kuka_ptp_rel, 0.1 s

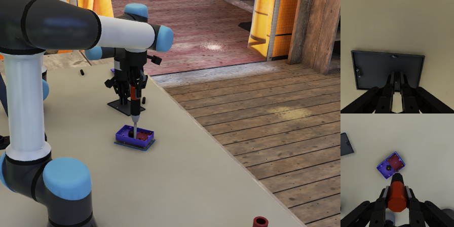R joints 35 4 103 107 90 29, 392 -21 232, 0 0 -100, 11 -99 0, 32. L joints -5 8 135 143 90 19, 464 323 30, 0 0 -100, -41 91 0, 10. Camera -117 -1371 876, 39 80 -45, 91 -41 4

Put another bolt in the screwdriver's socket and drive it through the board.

R: GRIP(22.7)
L: PTP_REL {A1 -0.06, A2 -0.37, A3 -0.12, A4 -0.48, A5 0.00, A6 -0.06}
L: GRIP(10.0)
